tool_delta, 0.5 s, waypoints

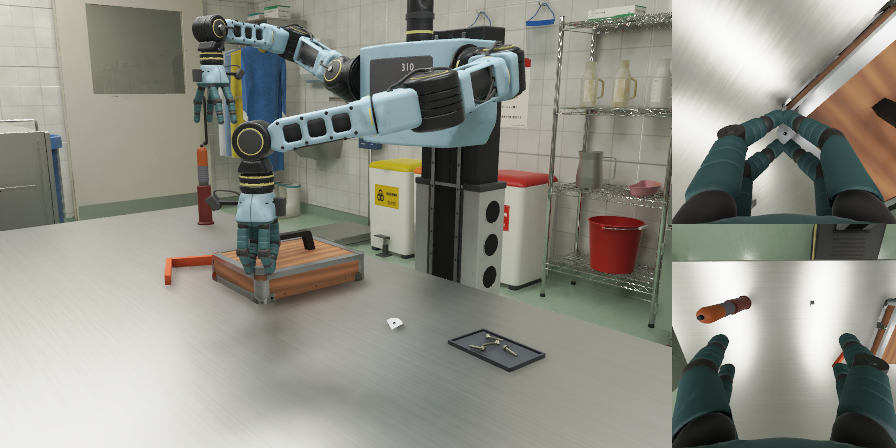R -315 60 1549, 0 100 0, 64 0 -77, 112, tips 19 -66 131, 19 66 131, -19 66 131, -19 -66 131. L -137 296 1000, 0 100 0, 16 0 99, 0, tips 19 4 131, 19 -6 131, -19 -6 131, -19 5 131. Base. Camera 366, 0 22 98, 100 1 0

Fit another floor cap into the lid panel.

R500500500 L500500500500500500541t500528500i500473500m500473500r500527500 B500500500
